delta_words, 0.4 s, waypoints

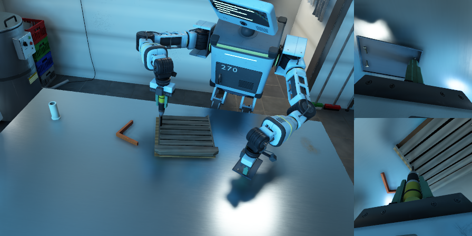R -20 755 1043, 0 100 0, 93 0 -36, 32. L 382 918 780, 0 100 -1, -59 -1 -81, 0. Base. Camera 937, 5 63 78, 100 -7 0

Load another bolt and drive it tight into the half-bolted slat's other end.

R down 5 tipaway 0 close 18 L right 1 tipaway 0 open 3 B500500500
